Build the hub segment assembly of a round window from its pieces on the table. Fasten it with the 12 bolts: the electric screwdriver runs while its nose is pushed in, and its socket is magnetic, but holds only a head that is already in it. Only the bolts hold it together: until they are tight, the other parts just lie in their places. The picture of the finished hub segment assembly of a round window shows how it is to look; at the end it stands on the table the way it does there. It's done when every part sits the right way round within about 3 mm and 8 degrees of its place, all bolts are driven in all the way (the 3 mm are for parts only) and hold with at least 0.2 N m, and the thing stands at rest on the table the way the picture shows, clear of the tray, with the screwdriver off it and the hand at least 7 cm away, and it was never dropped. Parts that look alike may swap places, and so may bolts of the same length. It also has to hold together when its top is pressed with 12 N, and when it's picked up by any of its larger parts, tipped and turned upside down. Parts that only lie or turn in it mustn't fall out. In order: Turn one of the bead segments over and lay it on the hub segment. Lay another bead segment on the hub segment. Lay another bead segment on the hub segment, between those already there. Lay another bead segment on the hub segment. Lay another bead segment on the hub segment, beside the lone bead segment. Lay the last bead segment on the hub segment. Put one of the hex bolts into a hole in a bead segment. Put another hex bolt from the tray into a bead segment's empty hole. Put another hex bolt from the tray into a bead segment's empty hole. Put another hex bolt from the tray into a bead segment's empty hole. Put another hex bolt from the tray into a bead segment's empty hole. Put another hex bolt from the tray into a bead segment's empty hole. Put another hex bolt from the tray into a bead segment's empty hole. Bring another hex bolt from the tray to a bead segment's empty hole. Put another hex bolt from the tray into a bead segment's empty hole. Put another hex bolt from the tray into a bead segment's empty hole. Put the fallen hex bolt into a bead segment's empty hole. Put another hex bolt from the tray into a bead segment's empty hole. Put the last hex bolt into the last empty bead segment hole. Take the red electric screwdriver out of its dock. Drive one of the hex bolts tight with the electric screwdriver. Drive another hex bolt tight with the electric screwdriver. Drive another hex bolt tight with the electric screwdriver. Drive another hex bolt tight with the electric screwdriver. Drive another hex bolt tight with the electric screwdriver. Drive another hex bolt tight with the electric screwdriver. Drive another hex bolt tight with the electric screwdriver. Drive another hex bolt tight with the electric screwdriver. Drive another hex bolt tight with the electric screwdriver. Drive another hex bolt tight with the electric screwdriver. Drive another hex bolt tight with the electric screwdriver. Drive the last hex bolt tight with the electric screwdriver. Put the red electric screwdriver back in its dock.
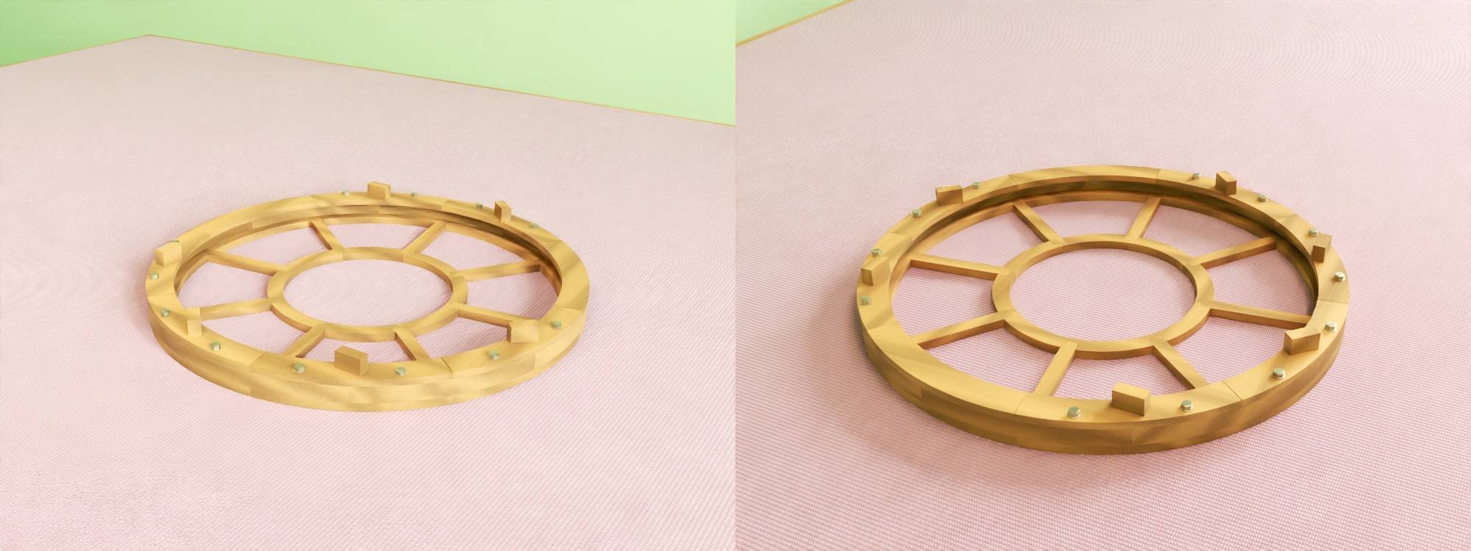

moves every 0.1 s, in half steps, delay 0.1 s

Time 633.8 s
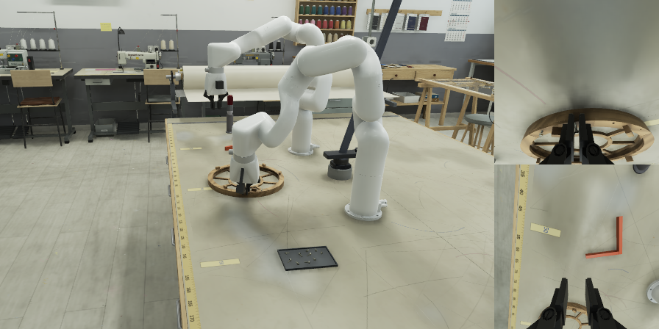C521 R464608726500600500589500545024e568522732 L501654585504593536401498516006e576526564

L502502500
L502504500
L500504500
hold
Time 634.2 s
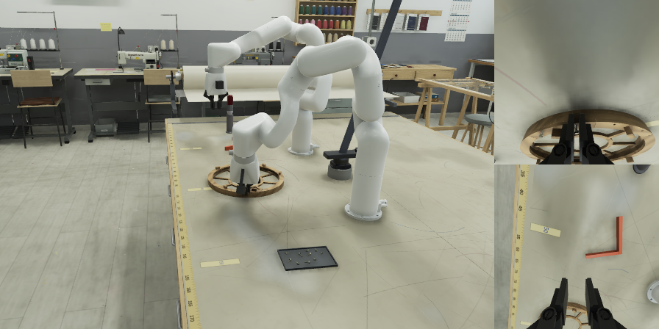C521 R464608726500600500589500545024e568522732 L501654585503593536401498516006e576526564

hold
hold
hold
hold
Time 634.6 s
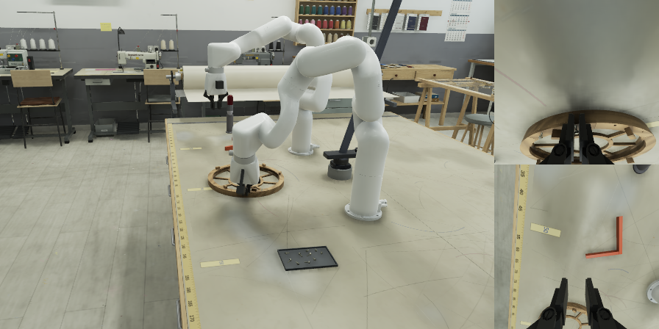C521 R464608726500600500589500545024e568522732 L501654585504593536401498516006e576527564

hold
hold
hold
hold
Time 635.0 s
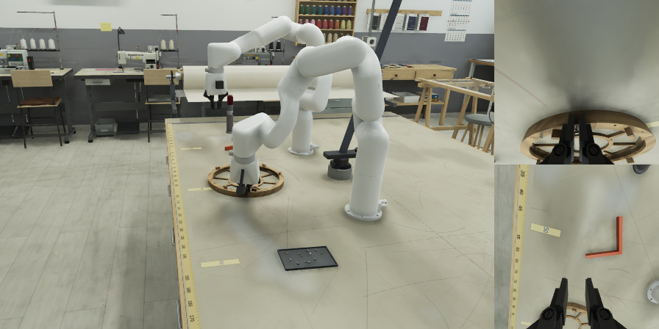C521 R464608726500600500589500545024e568522732 L501654585504593536401498516006e576527564

hold
hold
hold
hold
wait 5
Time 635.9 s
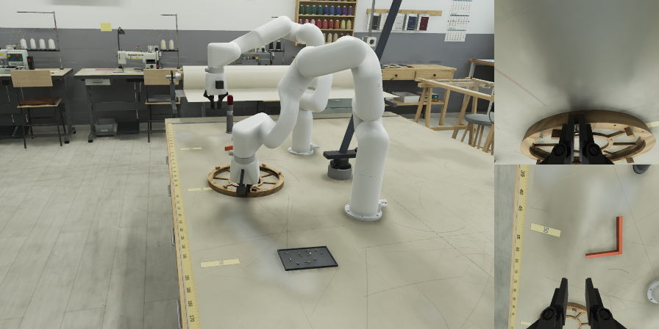C521 R464608726500600500589500545024e568522732 L501654585503593536401498516006e576527564

hold
hold
hold
hold
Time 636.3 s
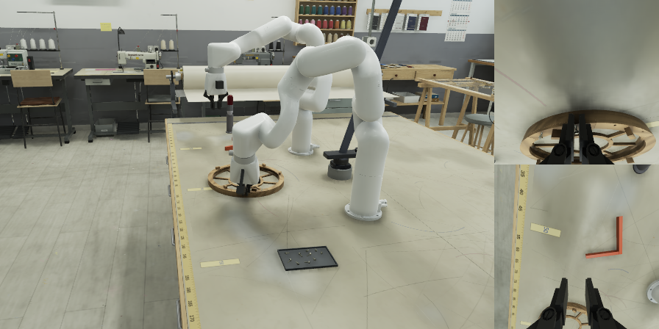C521 R464608726500600500589500545024e568522732 L501654585503593536401498516006e576527564

hold
hold
hold
hold
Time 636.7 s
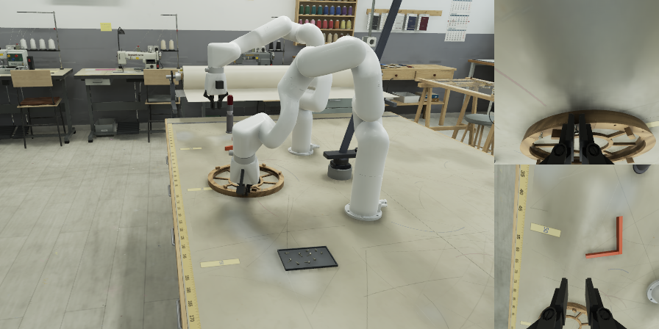C521 R464608726500600500589500545024e568522732 L501654585503593536401498516006e576527564

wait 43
L500500500500500500514
L500500500500500500506
hold
hold
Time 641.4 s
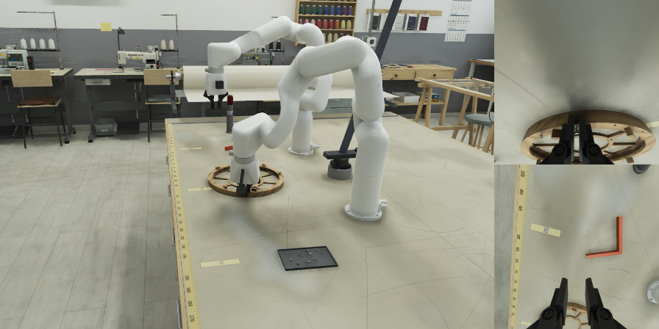C521 R464608726500600500589500545024e568522732 L501654585503593536401498516006e576527564

hold
hold
L500496498
L500490498
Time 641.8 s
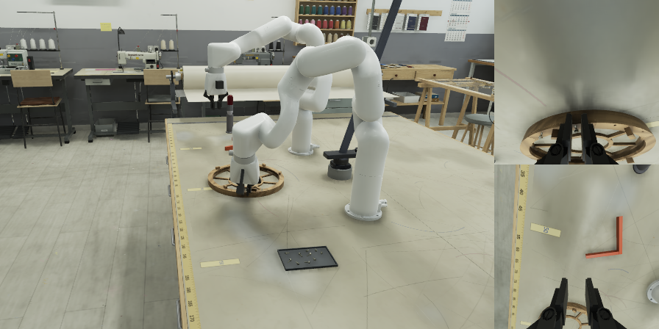C521 R464608726500600500589500545024e568522732 L501654585503593536401498516012e576527564

L500482488498498500500
L501474474494496499500
L504468454486494502500
L507468436477490503500
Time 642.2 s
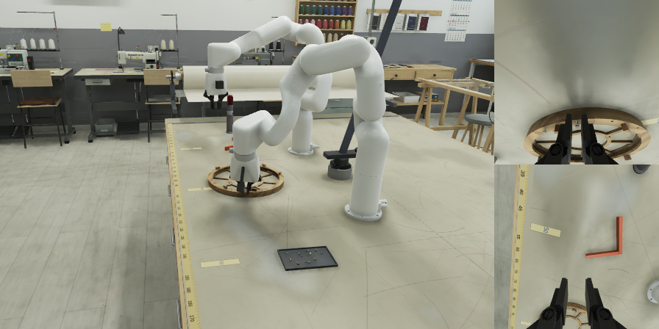C521 R464608726500600500589500545024e568522732 L501651582503594534401498515012e579525564

L510472427471488502500
L513478419467486502500
L517482416467484502500
L522488412468484500500
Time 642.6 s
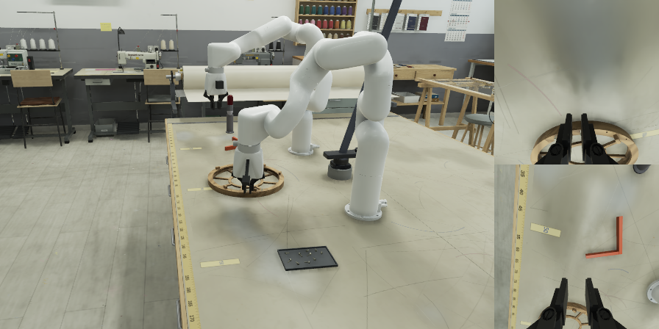C521 R464608726500600499589500545024e568522732 L503645567499599515400498507012e589523561

L524492412468484498500
L528494413466486497500
L528496415466486497500
L530496415466486497500
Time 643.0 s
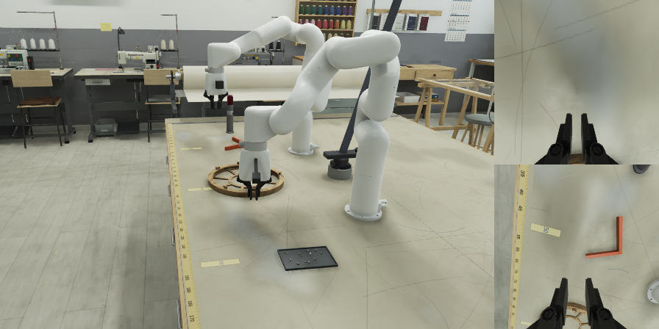C521 R464608726500600500589500545024e568522732 L508643548499600492400498496012e595522559

L533500418468484496500
L535502418469484494500
L539504418467484493500
L543504421465486491500
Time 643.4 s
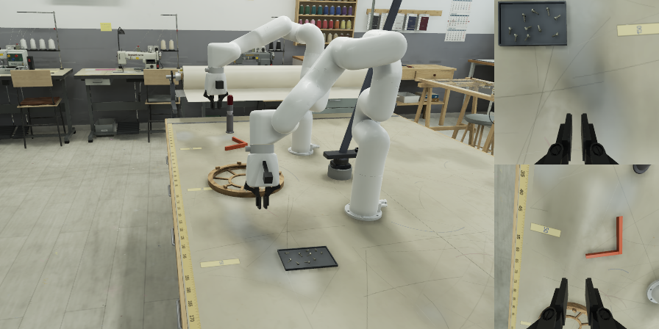C521 R464608726500600500589500545024e568522732 L515642530503595469401499485012e596521559

L547506422465486491500
L547506422467484492500
L547508424467484490500
L546510426465484487500
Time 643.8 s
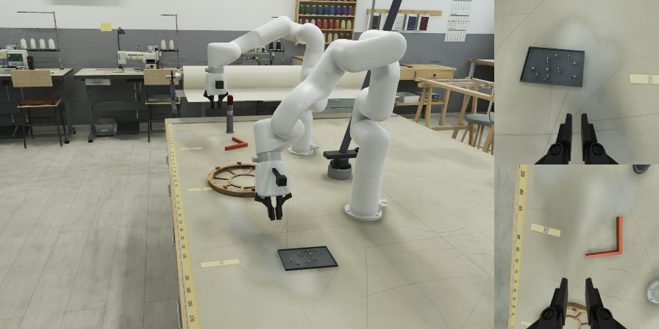C521 R464608726500600500589500545024e568522732 L524643514513585448403499474012e594522558

L547516434465484487500
L547520438465484487500
L541526449470486486500
L531526464475488489500
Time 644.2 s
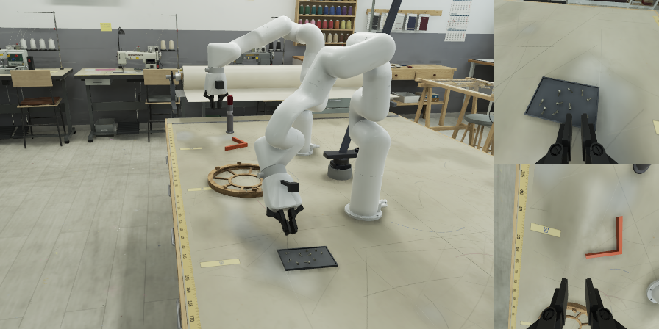C521 R464608726500600500589500545024e568522732 L535646499527568432407499463012e584524556

L521526479483492492500
L512522489
L505514495
hold
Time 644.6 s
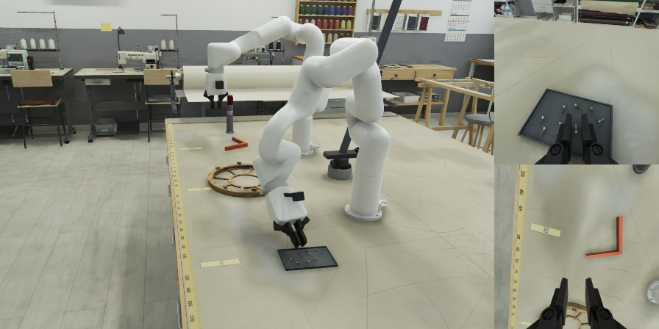C521 R464608726500600500589500545024e568522732 L539651493535557426409500458012e574528555

hold
hold
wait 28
L500502500
L500506500500498500500
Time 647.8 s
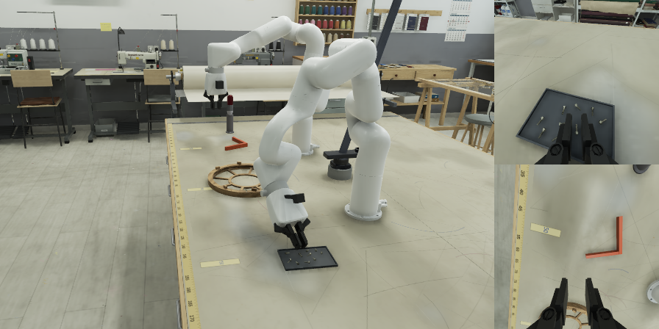C521 R464608726500600500589500545024e568522732 L540652493535557426409500458012e573528555

L500508500500494500500
L500510500500492500500
L500510498500492500500
L500510498
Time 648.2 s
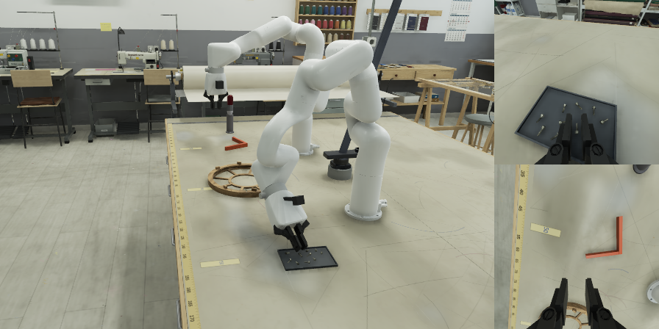C521 R464608726500600500589500545024e568522732 L540654493538557427411500454012e571529555

L500510500
L502510500
L498506500
L500504500
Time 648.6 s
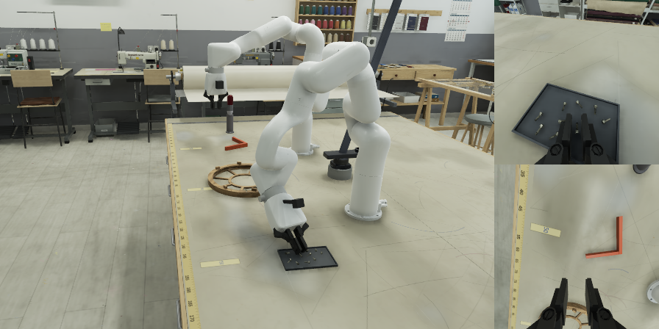C521 R464608726500600500589500545024e568522732 L540656493539557428412500453012e568530554

L500504500
L500506500
L500506500
L500500500
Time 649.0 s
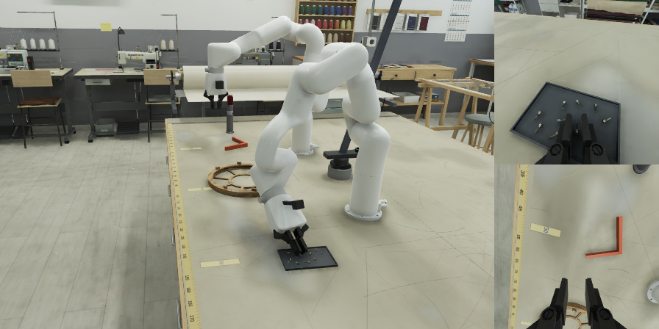C521 R464608726500600500589500545024e568522732 L540657493539557428412500453012e567531554

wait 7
L500502500500500500488
hold
hold
hold
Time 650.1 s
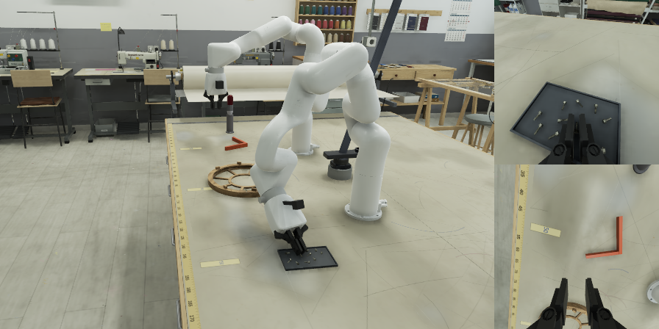C521 R464608726500600500589500545024e568522732 L540657493539557428412500453006e567531554

hold
hold
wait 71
L498498500
L498492502
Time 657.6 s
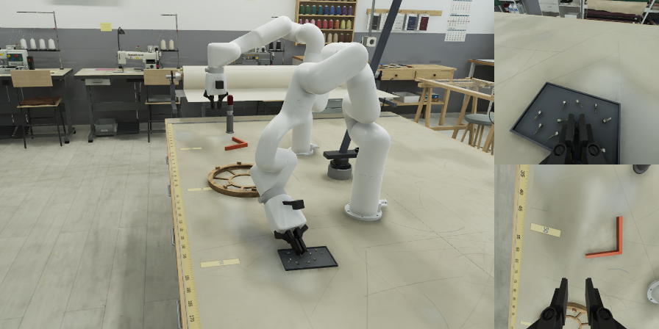C521 R464608726500600500589500545024e568522732 L540657493539557428412500453006e567531554

L491480507502500500500
L481470518506502503500
L470464530513506506500
L458462545521510509500
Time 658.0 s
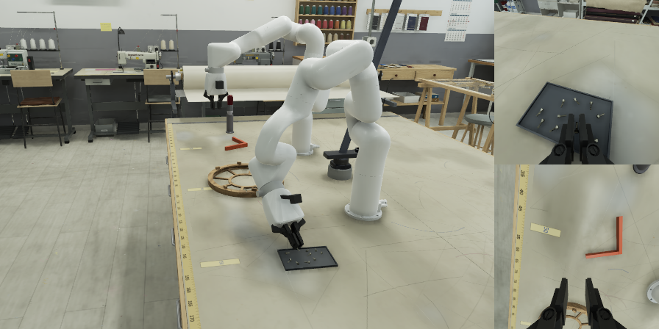C521 R464608726500600500589500545024e568522732 L537652495537560429411500454006e571529555

L448466556527512512500
L441472563530512514500
L441480567533512512500
L436484572533512510500
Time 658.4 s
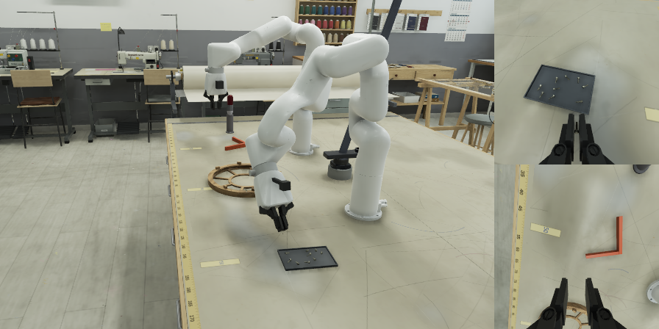C521 R464608726500600500589500545024e568522732 L526645507525576440408500462006e583524557

L437486576533512510500
L441488579533512510500
L445490579533512510500
L449496582533512508500
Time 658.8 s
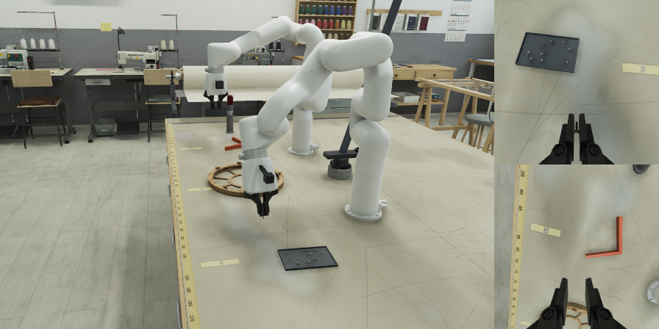C521 R464608726500600500589500545024e568522732 L513642524514589457404501471006e587523558

L451498582533512508500
L453500582533512507500
L454502585534512505500
L456504587534512505500
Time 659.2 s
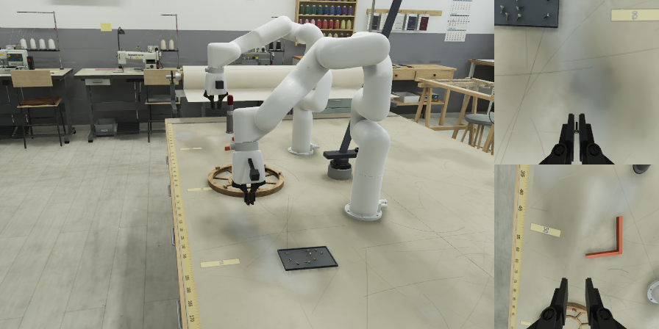C521 R464608726500600500589500545024e568522732 L503642541507597478402502480006e587523559

L458506589534512505500
L464506588534510505500
L466506590534510505500
L467508592536512503500
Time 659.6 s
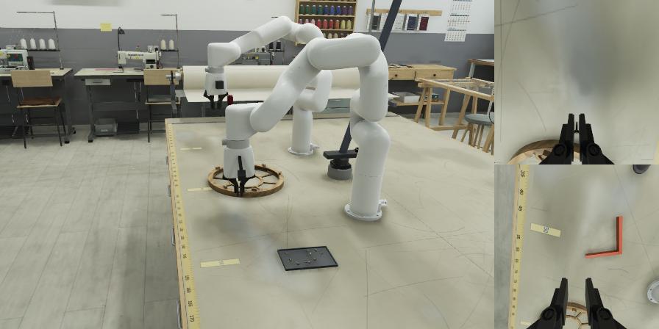C521 R464608726500600500589500545024e568522732 L495643560503600502401503489006e582524560

L472516589534512501500
L476520586534512501500
L482522574532510500500
L486524561528508500500
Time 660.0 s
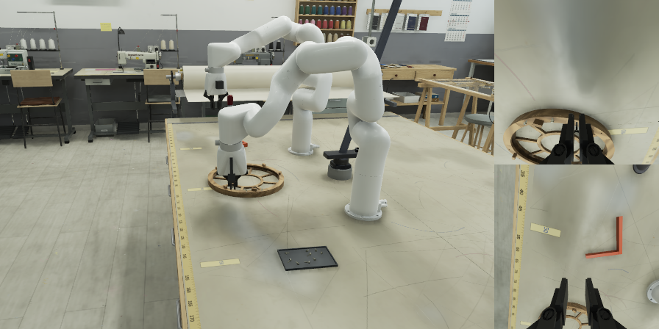C521 R464608726500600500589500545024e568522732 L489646579503597526400504499006e575527561

L490524541520506501500
L495522522
L499516508504500501500
L499510504
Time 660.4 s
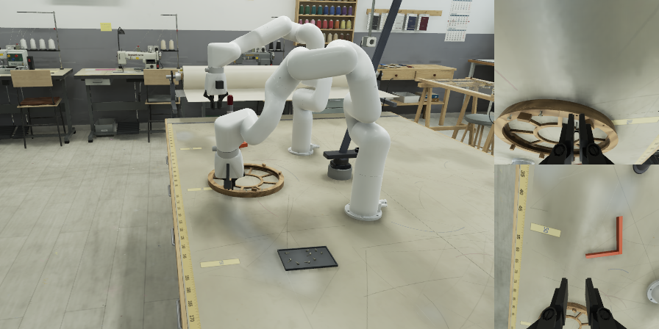C521 R464608726500600500589500545024e568522732 L487650587504593537400503503006e569530560

hold
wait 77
L500502500
L502504502
L502506502
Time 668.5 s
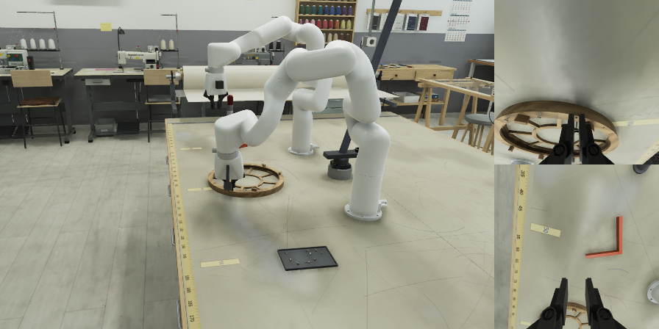C521 R464608726500600500589500545024e568522732 L487651587504593537400503503006e568530560

L502504502
L500504500
L500504500
hold
